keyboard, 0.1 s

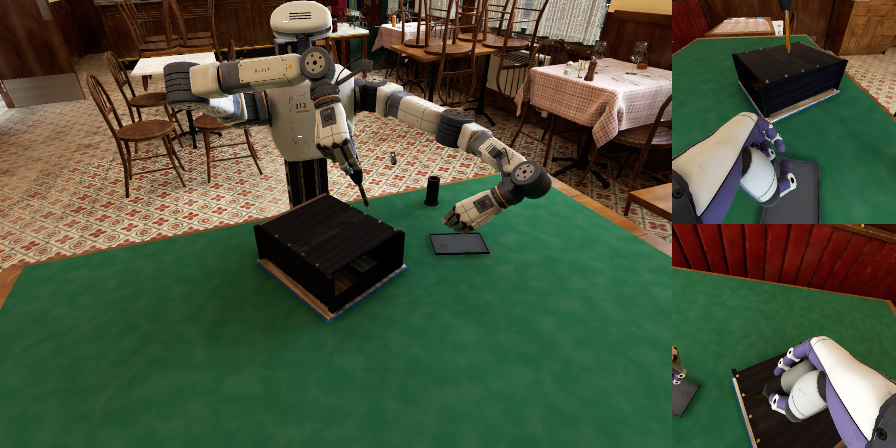R 25 382 830, 35 93 15, -9 20 -98, 25, tips 15 24 124, 24 62 126, 6 66 125, -11 44 56, -22 41 51. L 289 589 886, -26 82 52, 89 -1 46, 4, tips 17 -33 106, 18 -61 108, 7 -43 74, -9 -40 66, -21 -39 60. Base. Camera 1441, -2 55 83, 100 4 0

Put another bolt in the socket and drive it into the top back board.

R> a13 s1 k1 q1 j1 x15 L> a1 f3 w1 k1 e4
